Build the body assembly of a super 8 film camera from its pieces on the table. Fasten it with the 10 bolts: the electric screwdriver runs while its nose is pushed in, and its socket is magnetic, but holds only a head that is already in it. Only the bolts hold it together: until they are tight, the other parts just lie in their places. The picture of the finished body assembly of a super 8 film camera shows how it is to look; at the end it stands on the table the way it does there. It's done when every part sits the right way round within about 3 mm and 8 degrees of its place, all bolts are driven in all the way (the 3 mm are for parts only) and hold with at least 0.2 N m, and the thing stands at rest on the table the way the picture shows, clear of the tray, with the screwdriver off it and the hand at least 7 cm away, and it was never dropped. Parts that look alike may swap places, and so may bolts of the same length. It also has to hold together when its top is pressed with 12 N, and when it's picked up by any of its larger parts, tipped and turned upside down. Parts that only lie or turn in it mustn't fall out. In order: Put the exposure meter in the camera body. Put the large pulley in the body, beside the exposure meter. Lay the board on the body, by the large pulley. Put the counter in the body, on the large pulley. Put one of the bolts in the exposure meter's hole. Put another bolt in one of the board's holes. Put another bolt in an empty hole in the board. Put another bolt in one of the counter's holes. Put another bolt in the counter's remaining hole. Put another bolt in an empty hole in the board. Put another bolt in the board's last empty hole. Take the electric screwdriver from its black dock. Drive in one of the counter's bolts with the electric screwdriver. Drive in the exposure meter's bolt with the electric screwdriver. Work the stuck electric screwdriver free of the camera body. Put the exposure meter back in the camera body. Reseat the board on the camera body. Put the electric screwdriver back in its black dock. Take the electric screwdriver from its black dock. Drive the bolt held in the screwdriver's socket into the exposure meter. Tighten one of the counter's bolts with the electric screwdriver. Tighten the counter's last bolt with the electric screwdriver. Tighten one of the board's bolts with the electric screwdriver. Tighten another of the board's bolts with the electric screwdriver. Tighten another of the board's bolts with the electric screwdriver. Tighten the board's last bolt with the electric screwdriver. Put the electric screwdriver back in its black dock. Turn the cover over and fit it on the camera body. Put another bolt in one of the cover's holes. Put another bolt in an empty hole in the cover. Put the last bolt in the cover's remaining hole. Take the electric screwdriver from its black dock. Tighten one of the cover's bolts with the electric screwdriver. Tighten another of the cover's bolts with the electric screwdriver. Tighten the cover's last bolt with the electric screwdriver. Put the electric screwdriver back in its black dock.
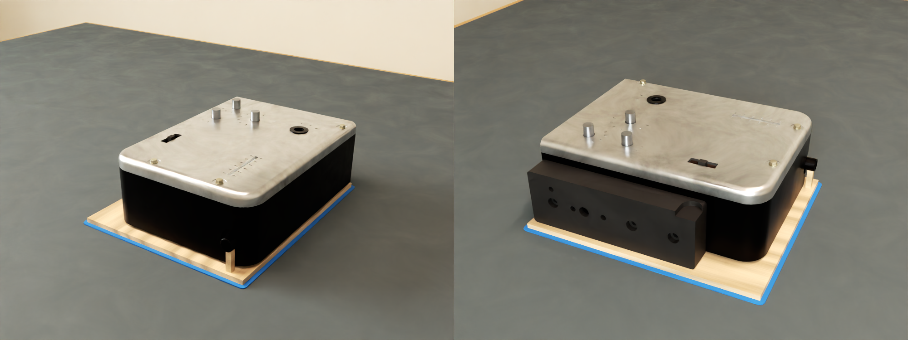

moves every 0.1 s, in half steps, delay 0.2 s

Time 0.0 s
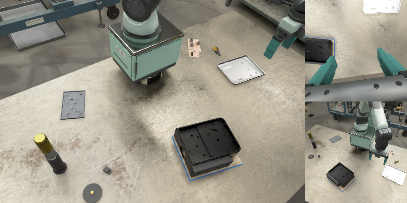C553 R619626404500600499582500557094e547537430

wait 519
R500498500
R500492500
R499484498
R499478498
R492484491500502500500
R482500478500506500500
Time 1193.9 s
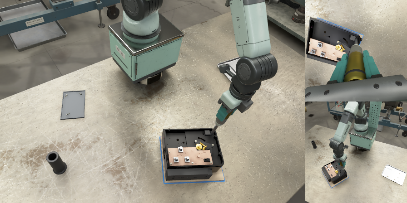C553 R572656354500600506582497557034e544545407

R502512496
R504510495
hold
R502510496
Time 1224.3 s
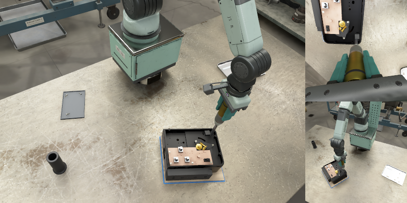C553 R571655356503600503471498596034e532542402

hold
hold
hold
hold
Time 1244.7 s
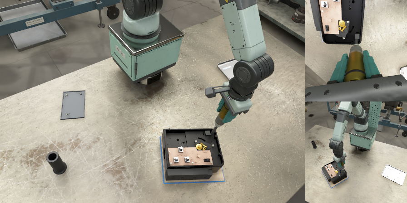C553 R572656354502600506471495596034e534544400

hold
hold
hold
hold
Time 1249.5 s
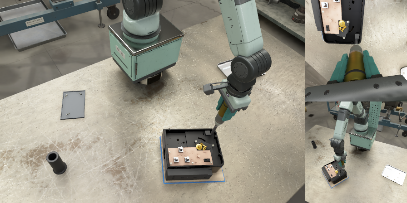C553 R571655356503600503471498596034e533542402

hold
R497498499
hold
hold
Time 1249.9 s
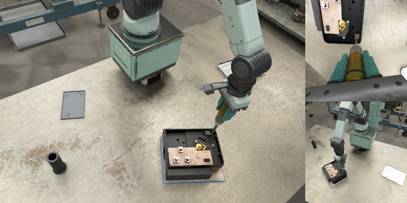C553 R571655356503600503471498596034e533542402

hold
hold
hold
hold
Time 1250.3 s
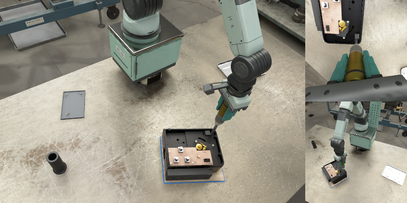C553 R571655356503600503471498596034e533542402

hold
hold
hold
hold
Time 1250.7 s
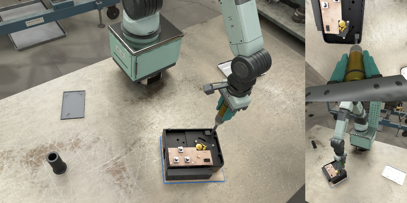C553 R571655356503600503471498596034e533542402

hold
hold
hold
hold
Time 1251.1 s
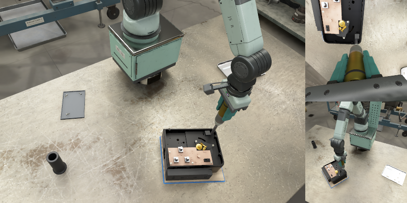C553 R571655356503600503471498596034e533542402

hold
hold
hold
hold
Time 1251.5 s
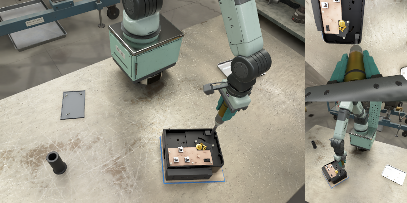C553 R571655356503600503471498596034e533542402

hold
hold
hold
hold
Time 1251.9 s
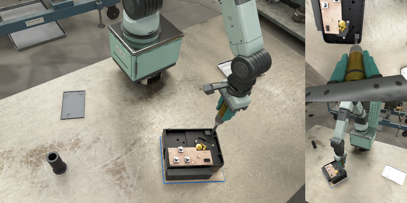C553 R571655356503600503471498596034e533542402

hold
hold
hold
hold
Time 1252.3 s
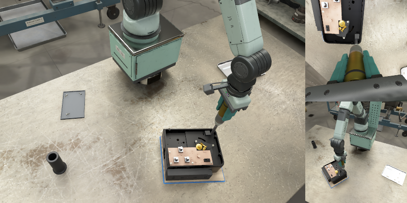C553 R571655356503600503471498596034e533542402

hold
hold
hold
hold
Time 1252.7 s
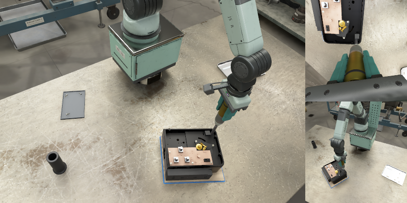C553 R571655356503600503471498596034e533542402

hold
hold
hold
hold
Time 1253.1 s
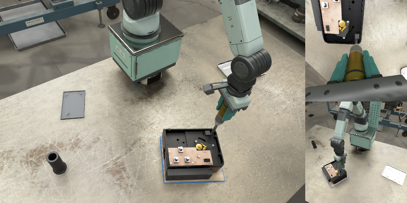C553 R571655356503600503471498596034e533542402

hold
hold
hold
hold
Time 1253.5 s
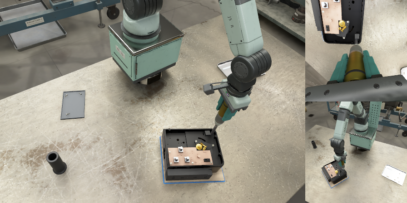C553 R571655356503600503471498596034e533542402

hold
hold
hold
hold
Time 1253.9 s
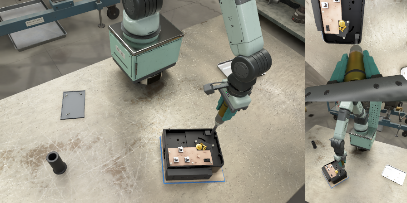C553 R571655356503600503471498596034e533542402

hold
hold
hold
hold
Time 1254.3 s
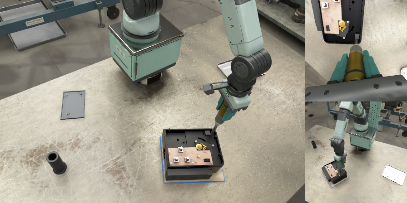C553 R571655356503600503471498596034e533542402

hold
hold
hold
hold
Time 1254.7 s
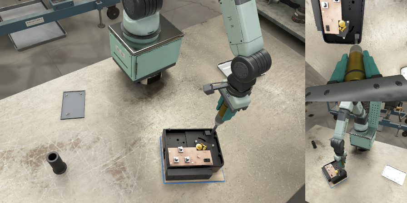C553 R571655356503600503471498596034e533542402

hold
hold
hold
hold
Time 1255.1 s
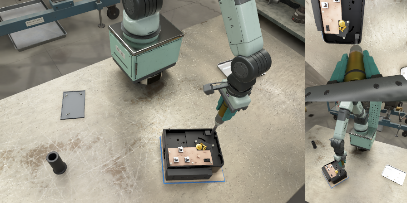C553 R571655356503600503471498596034e533542402

hold
hold
hold
hold
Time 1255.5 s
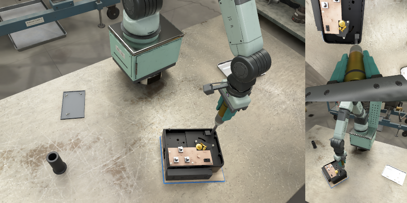C553 R571655356503600503471498596034e533542402

hold
hold
hold
hold
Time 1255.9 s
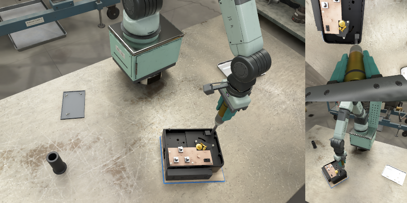C553 R571655356503600503471498596034e533542402

hold
hold
hold
hold
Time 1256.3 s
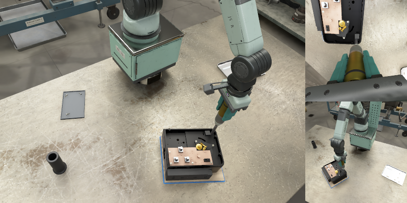C553 R571655356503600503471498596034e533542402

hold
hold
hold
hold
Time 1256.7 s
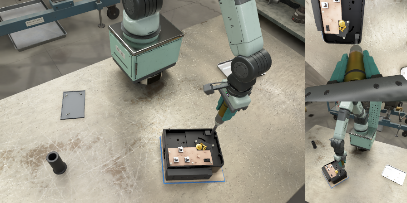C553 R571655356503600503471498596034e533542402

hold
hold
hold
hold
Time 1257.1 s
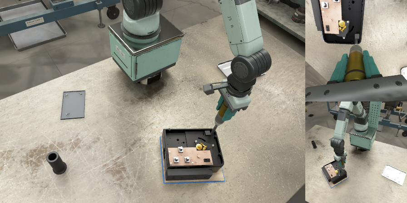C553 R571655356503600503471498596034e533542402

hold
hold
hold
hold
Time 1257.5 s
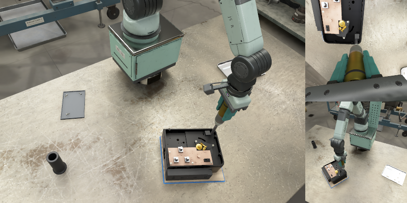C553 R571655356503600503471498596034e533542402

hold
hold
hold
hold
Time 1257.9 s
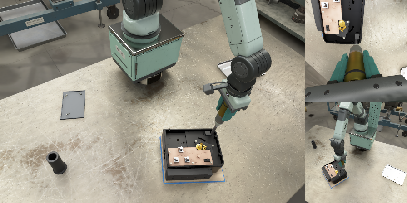C553 R571655356503600503471498596034e533542402

hold
hold
hold
hold
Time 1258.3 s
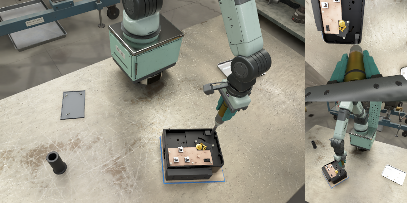C553 R571655356503600503471498596034e533542402

hold
hold
hold
hold
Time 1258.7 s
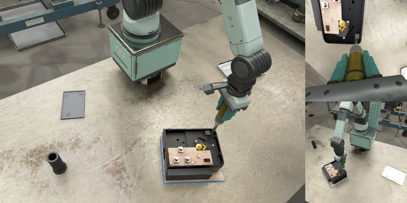C553 R571655356503600503471498596034e533542402

hold
hold
hold
hold
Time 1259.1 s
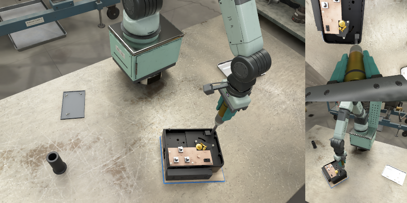C553 R571655356503600503471498596034e533542402

hold
hold
hold
hold
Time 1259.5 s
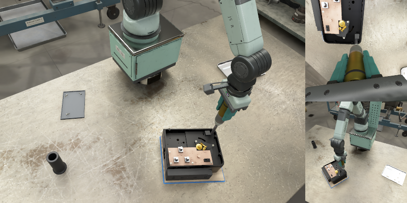C553 R571655356503600503471498596034e533542402

hold
hold
hold
hold
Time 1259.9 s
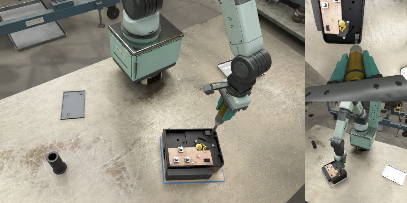C553 R571655356503600503471498596034e533542402

hold
hold
hold
hold
